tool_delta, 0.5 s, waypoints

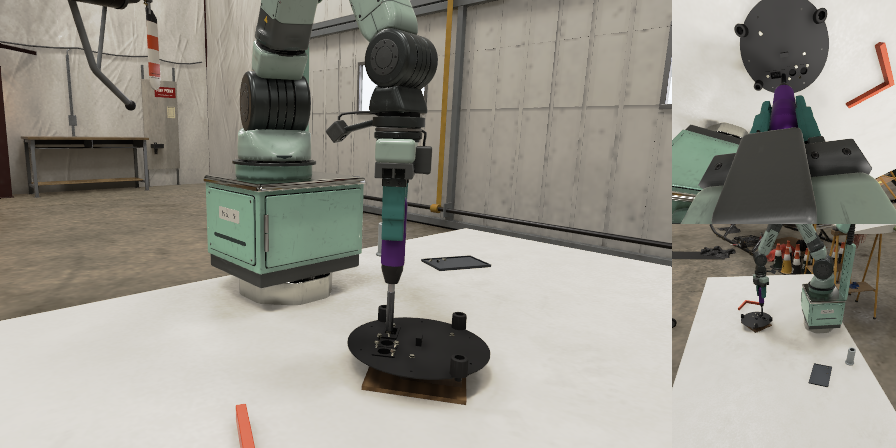R 83 132 665, 0 100 0, -20 0 -98, 34. Camera 1091, 0 19 98, 100 -2 0

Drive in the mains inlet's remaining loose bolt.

R509501485500500500466
